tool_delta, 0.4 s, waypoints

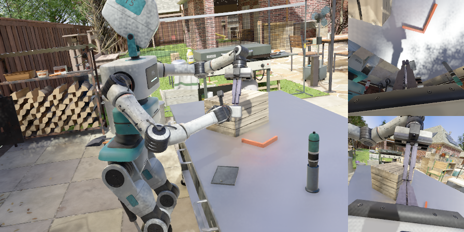R 259 406 1377, 44 16 88, 90 0 -44, 2. L 262 378 1384, -24 85 -47, 89 0 -45, 6. Base. Camera 1380, -3 29 96, 99 11 0

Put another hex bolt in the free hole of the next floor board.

R498500492500500501513 L497500493500500500494 B500500500
